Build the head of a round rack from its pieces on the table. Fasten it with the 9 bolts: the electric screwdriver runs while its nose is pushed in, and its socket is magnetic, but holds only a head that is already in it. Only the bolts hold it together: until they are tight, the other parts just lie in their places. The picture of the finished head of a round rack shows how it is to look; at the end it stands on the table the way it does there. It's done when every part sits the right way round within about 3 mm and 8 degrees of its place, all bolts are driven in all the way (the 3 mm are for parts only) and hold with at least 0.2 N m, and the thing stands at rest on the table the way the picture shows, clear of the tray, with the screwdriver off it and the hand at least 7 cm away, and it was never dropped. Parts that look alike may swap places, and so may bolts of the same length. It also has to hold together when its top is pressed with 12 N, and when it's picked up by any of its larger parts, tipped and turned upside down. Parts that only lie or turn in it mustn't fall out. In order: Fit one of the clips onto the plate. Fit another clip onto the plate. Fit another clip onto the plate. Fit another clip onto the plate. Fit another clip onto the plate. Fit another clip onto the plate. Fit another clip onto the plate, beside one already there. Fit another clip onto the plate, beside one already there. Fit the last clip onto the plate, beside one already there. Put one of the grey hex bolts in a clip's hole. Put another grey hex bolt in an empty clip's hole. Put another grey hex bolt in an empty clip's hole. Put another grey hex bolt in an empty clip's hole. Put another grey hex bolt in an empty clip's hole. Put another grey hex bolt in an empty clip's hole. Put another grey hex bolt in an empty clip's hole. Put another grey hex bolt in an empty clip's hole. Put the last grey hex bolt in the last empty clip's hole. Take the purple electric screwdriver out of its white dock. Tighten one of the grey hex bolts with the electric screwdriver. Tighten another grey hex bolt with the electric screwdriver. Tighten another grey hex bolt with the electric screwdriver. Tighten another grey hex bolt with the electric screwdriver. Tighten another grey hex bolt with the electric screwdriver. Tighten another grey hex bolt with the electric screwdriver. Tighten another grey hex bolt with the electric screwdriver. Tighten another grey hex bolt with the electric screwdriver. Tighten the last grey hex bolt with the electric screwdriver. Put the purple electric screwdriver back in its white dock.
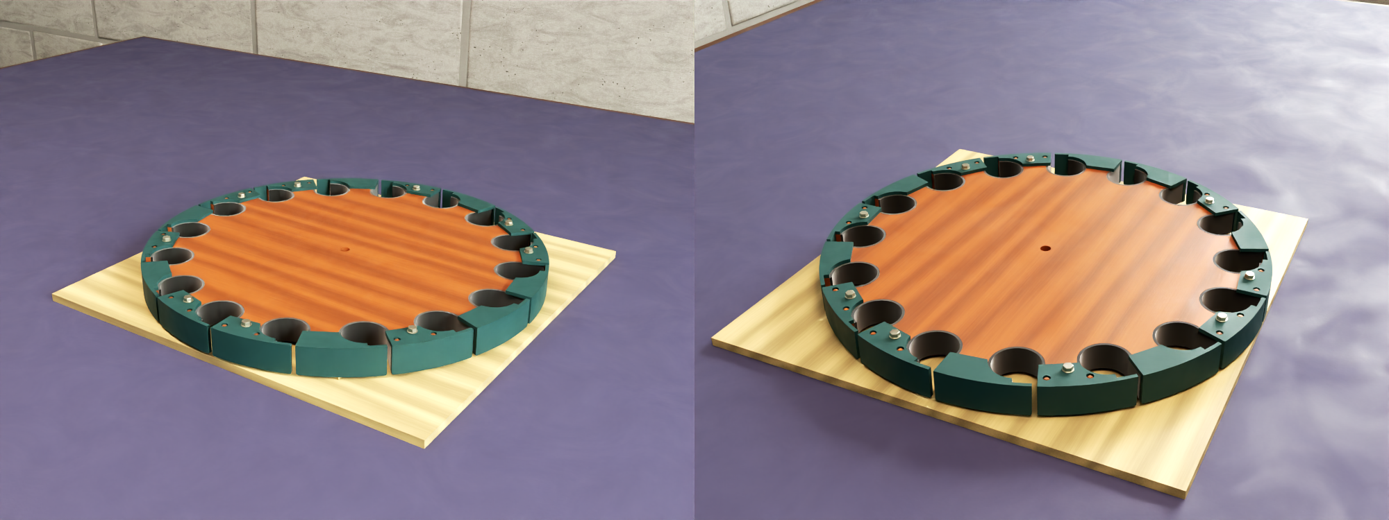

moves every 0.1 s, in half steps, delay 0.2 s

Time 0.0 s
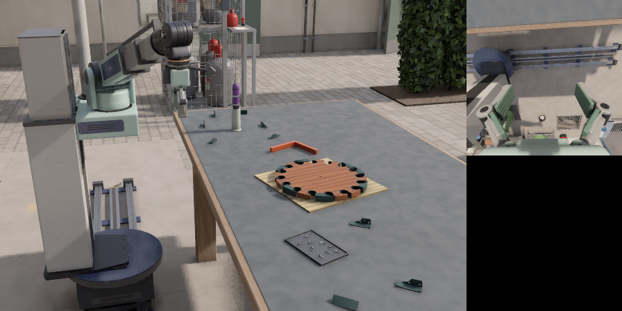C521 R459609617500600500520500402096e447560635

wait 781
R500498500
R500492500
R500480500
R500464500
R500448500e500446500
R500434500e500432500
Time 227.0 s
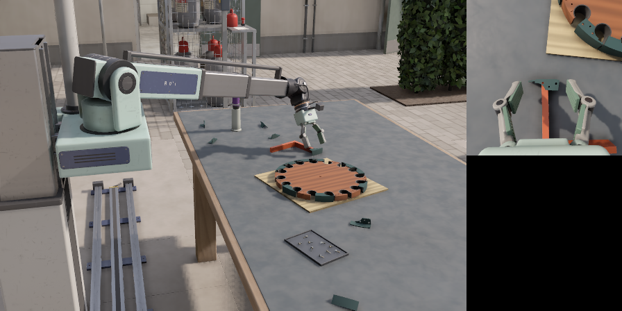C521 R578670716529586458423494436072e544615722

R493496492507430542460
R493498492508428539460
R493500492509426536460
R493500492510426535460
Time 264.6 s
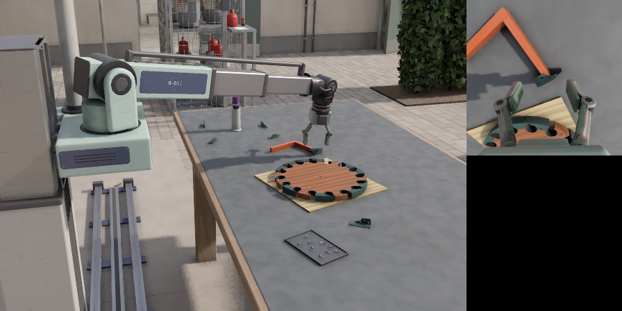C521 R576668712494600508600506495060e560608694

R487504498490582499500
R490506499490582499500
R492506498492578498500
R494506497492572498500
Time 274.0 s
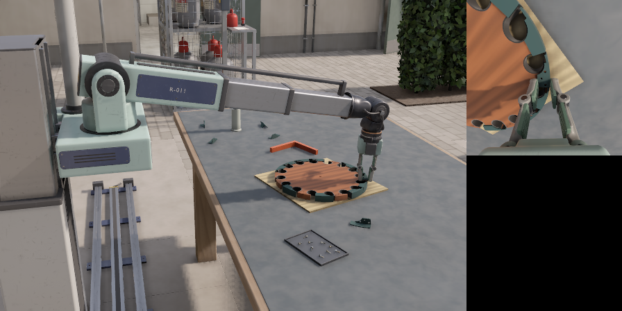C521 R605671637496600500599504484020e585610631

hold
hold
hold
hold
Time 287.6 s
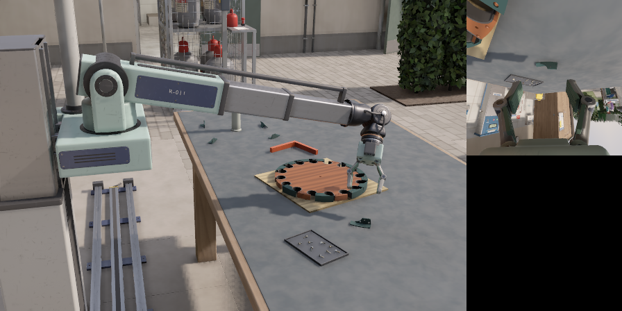C521 R591661586474569433594503466072e583619619

R491556464479502503500
R497542486
hold
hold
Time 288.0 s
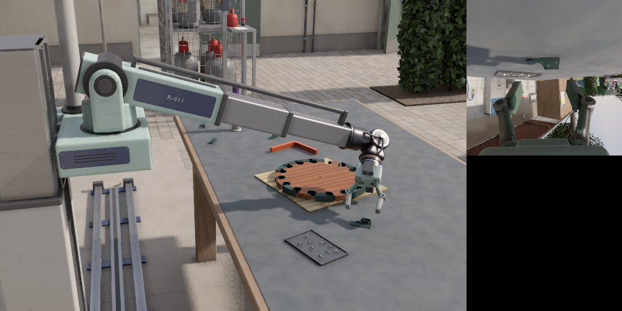C521 R588670576470555422593499464072e583632616

hold
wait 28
R500506500
R498522501
R498534501
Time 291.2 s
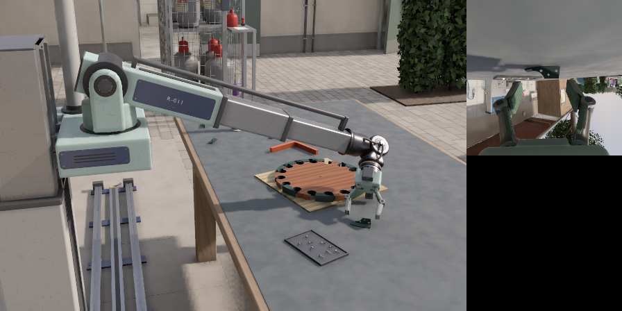C521 R588672576470554422593499464072e583634616

R498532501
R498520501500500500481
hold
hold
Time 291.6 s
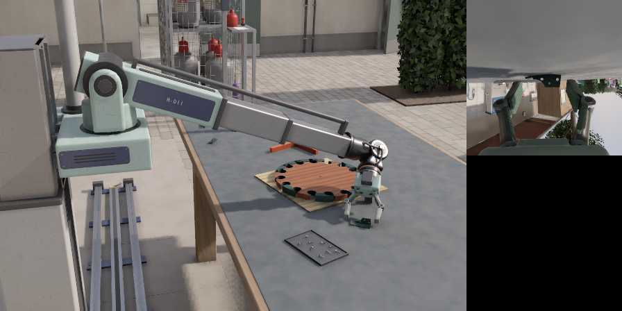C521 R588677576470554421593499464072e583638617

R500502500
hold
hold
R500502500500500500495
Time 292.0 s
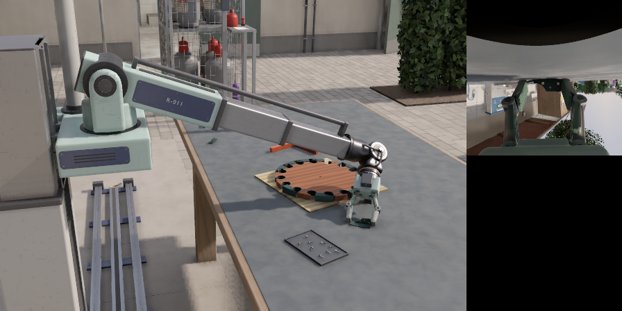C521 R588677576470554421593499464056e582638617

hold
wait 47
R500496500
R499480503
R498460513500502496500
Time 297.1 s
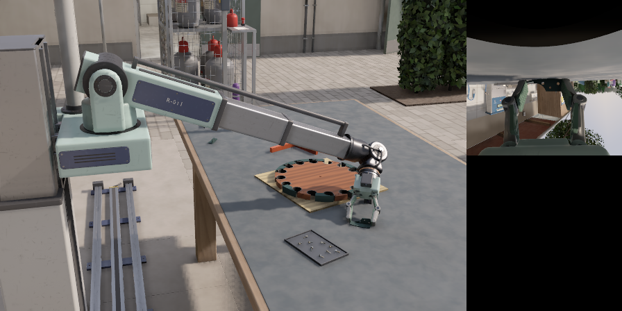C521 R588677576470554421593499464056e582638617

R499448539499508482500
R499444569498514467500
R499448598498522451500
R498456617498528442500
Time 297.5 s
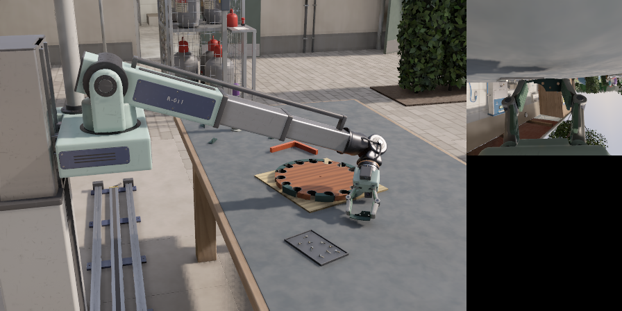C521 R588670581472556422592491461056e581631621

R500464630499532436500
R499472635501534436500
R495476637504534436500
R491480633505536438500
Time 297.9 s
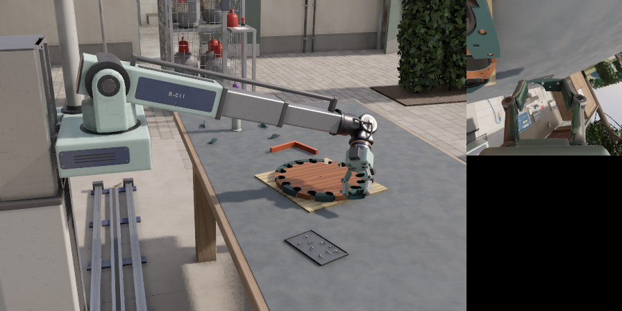C521 R588664602480564426576462447056e577621637

R488486632506536440500
R488492632508538441500
R489496634508538441500
R491498633509538442500
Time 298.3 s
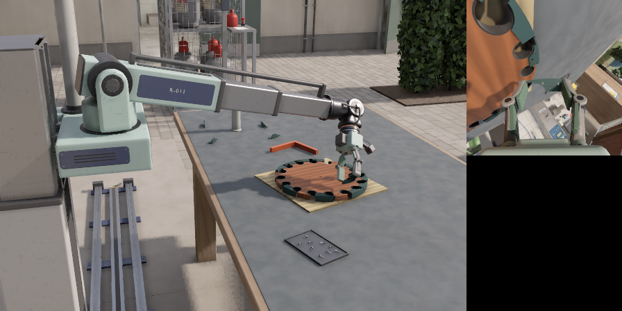C521 R587661624490571430546441433056e570615654

R493498636510538444500
R492496639513538445500
R491500637515540444500
R490504636516540446500
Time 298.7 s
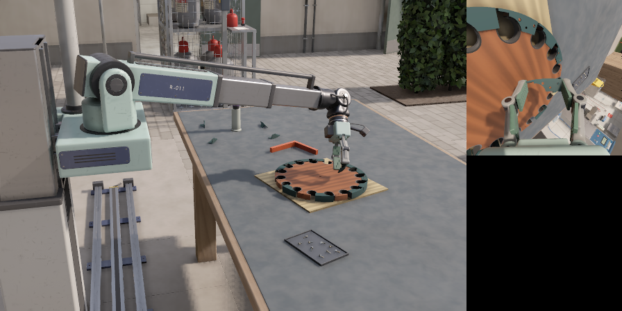C521 R586661646500576436510436424056e565612671

R490506636517542447500
R492506635520542448500
R490508636521542447500
R492514635522542449500
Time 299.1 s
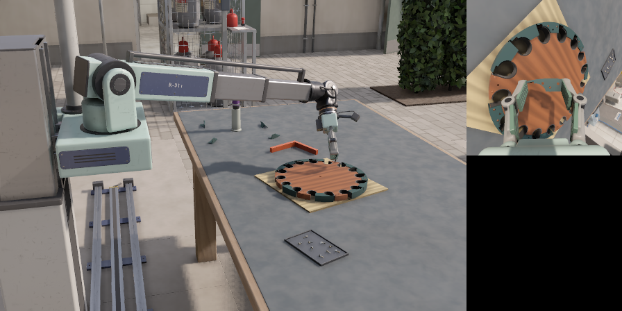C521 R585662669510581441473446421056e559611688

R489518634524544448500
R488524632525546450500
R484526632528546448500
R482530629529546452500
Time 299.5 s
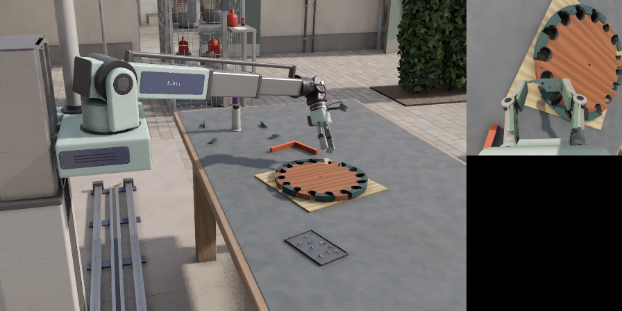C521 R583664691520583448440469426056e552612705

R482538617525538459500
R483546598520528471500
R483546569
R483540544
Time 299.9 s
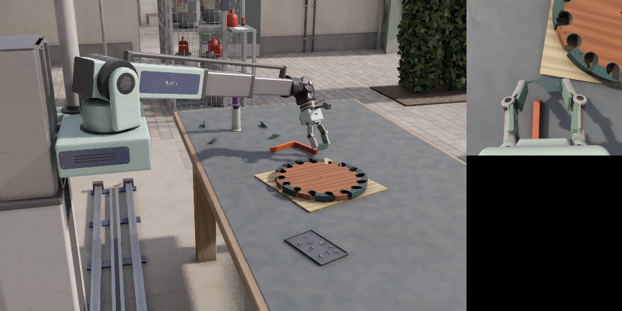C521 R581670711530584454420496440056e546617720

R487526523
hold
hold
hold
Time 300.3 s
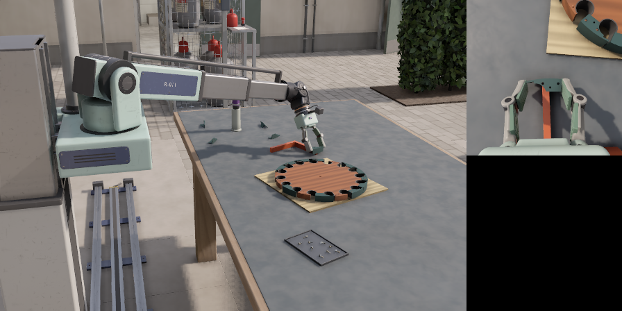C521 R579675716531584456419499442056e543621724

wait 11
R500502500502500499500
R497504499
R497506499504500500500
R497508499
R498506501
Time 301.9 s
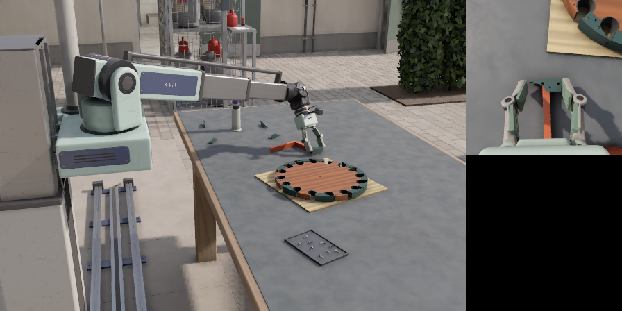C521 R579675716531584456419500442056e543622724

R498504501
R498502501500500500516
hold
hold
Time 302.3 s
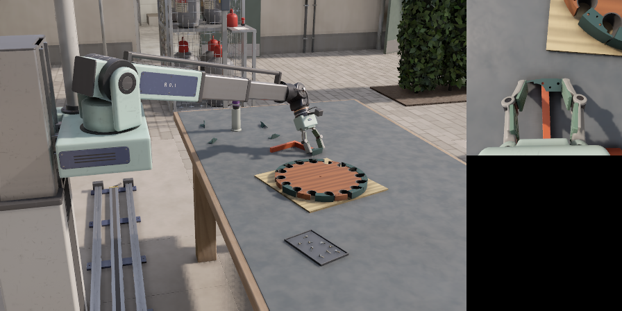C521 R578676717531585457419501442056e543622723

hold
hold
hold
hold
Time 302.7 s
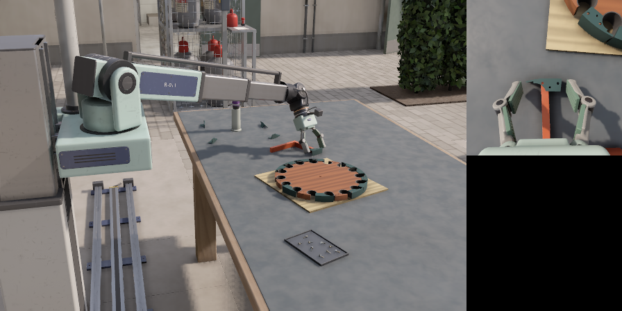C521 R578676717531585457419501442072e543622723

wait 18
R500488500
R496468502
R496456500499490507500
R496462497499474519500
R499476494500456530500
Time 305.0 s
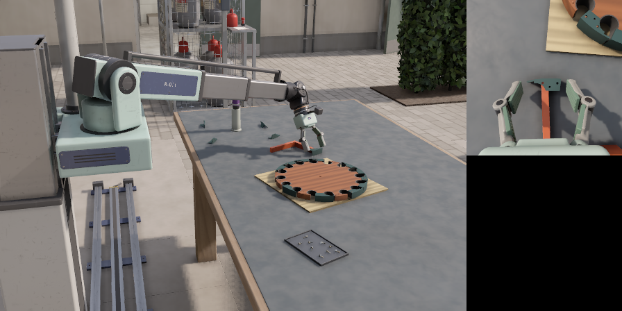C521 R578672717531585458419500441072e542619723

R498488492501442538500
R496492493502434542500
R494496494502430542500
R494498494506428540460
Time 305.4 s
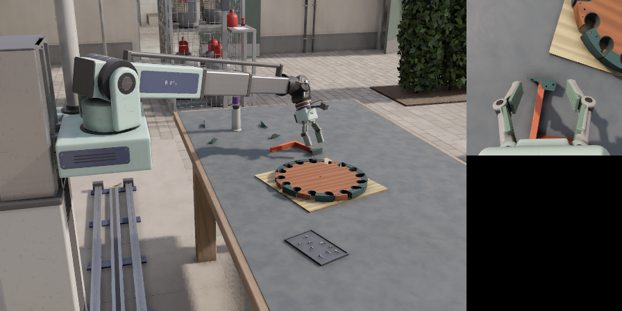C521 R577669716525591466441487421072e545613718

R493498492507426537460
R492498490510424535460
R492498490511424533460
R494500489512424530500
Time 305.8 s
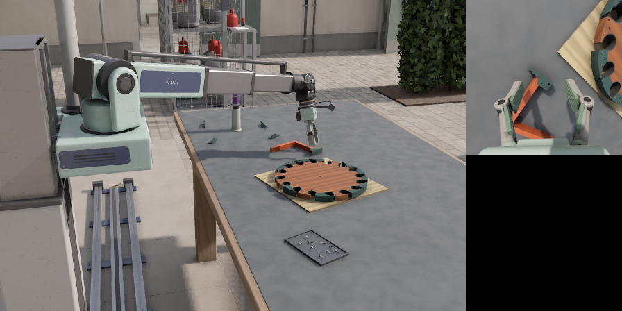C521 R575669715516596478482481403042e548610711

R493502492515422528500
R495504491516424525500
R495504491516428521500
R496508493515440515500
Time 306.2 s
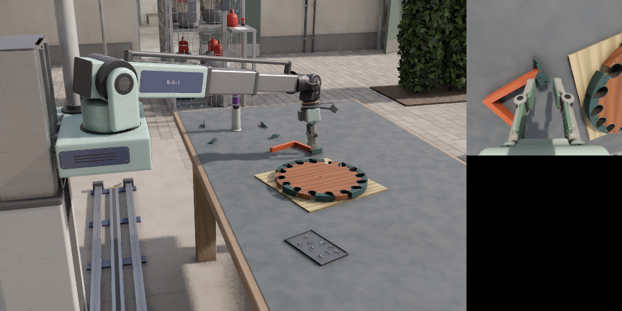C521 R574669713506599491528489405029e552608702

R497516495510458510500
R500518496508474507500
R499514498
hold
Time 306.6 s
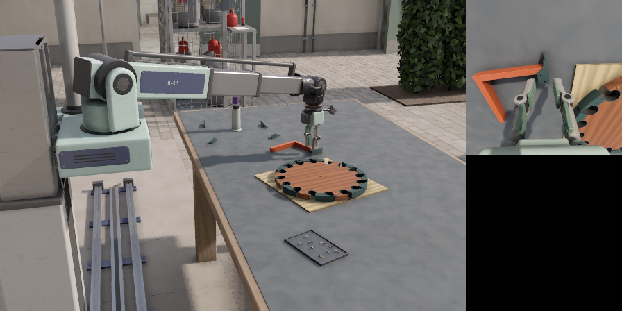C521 R573671712501600499554499416029e554610697

hold
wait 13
R500502500
R500506500
R500510500
